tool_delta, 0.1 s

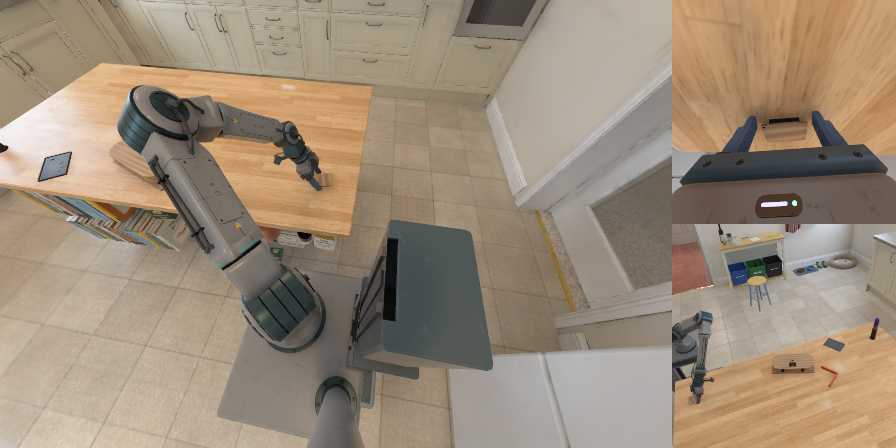R -69 648 609, 41 91 2, -5 0 100, 79. Base. Head -80 58. Camera 667, 0 85 53, 100 0 0

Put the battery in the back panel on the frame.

R498500495 B500500500 E501500
